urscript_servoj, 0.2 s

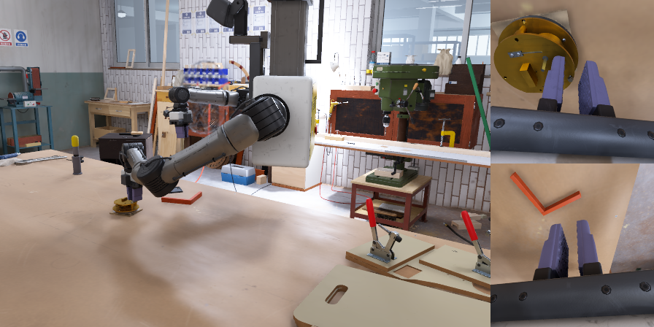R joints 87 60 -83 106 94 -97 66, 489 -330 264, -8 3 -100, -34 -94 0, 14. L joints 58 3 -64 67 51 -96 117, 572 -25 67, 0 0 -100, -88 47 0, 20. Torso joints 316. Base. Camera -161 1422 557, 20 -95 -22, -98 -21 1
servoj([1.5204, 1.0494, -1.4433, 1.8436, 1.6478, -1.6961, 1.1480]) # right
rq_move(217) # right
servoj([1.0058, 0.0549, -1.1226, 1.1766, 0.8973, -1.6793, 2.0384]) # left
rq_move(202) # left
set_torso([0.316])
set_base([0.000, 0.000, 0.0000])

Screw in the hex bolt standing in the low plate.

servoj([1.0029, 0.0556, -1.1235, 1.1760, 0.8951, -1.6765, 2.0380]) # left
set_base([0.000, 0.000, 0.0001])
